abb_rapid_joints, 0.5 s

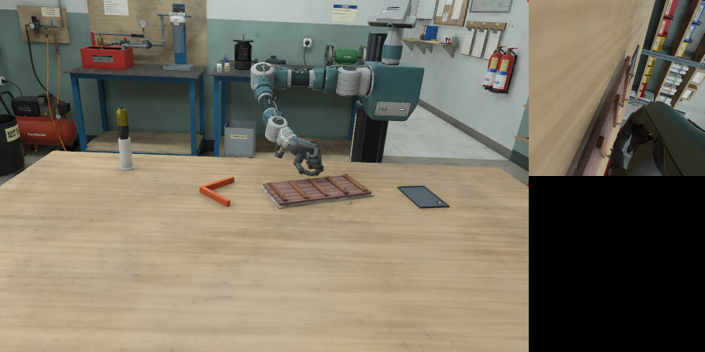R joints 78 96 -103 108 -10 27 9, 494 -345 40, 88 4 -47, -5 100 0, 0, tips 17 40 106, 19 53 108, 6 43 71, -10 40 63, -21 40 57. Torso joints 538. Base. Camera 1684 -524 527, -92 2 -38, 1 100 4
MoveAbsJ [78.3,95.7,-102.8,108.3,-10.0,27.0,9.0], vmax, fine, tool0;
g_MoveTo 0.0;
Set_thumb [17.4,39.9,105.9];
Set_index [18.9,52.9,108.0];
Set_middle [6.1,43.1,71.4];
Set_ring [-10.1,40.2,63.4];
Set_little [-20.9,39.7,57.4];
Set_torso [537.6];
Set_base [0.0,0.0,0.0];

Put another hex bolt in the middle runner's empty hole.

MoveAbsJ [78.2,94.6,-103.9,107.7,-7.7,26.4,6.3], vmax, fine, tool0;
g_MoveTo 0.6;
Set_thumb [17.6,41.3,105.7];
Set_index [19.0,52.0,107.3];
Set_middle [6.0,43.2,71.0];
Set_ring [-10.1,40.2,63.2];
Set_little [-21.0,39.8,57.1];
Set_base [0.0,0.1,0.0];
